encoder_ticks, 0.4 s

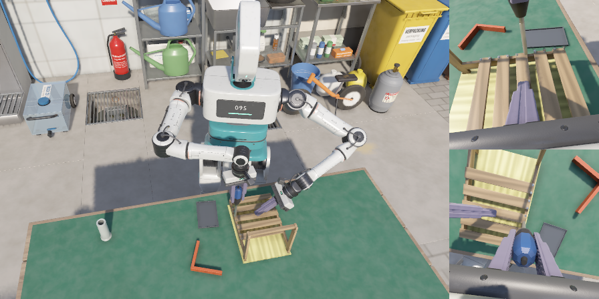R joints 86 13 -89 99 -95 91 66, 400 10 197, 1 1 -100, 34 -94 0, 34. L joints 44 64 -81 116 -94 28 -38, 381 114 72, 20 -70 -69, -96 -29 1, 0. Torso joints 407. Base. Camera 1306 -53 1395, -71 0 -71, -5 100 4
3026,2193,1041,3175,972,3081,2801,34,2546,2781,1131,3363,977,2368,1611,0,407,0,0,2048

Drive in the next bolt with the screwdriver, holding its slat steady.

3048,2191,1060,3174,997,3104,2802,0,2545,2778,1129,3358,973,2370,1613,0,407,0,0,2048
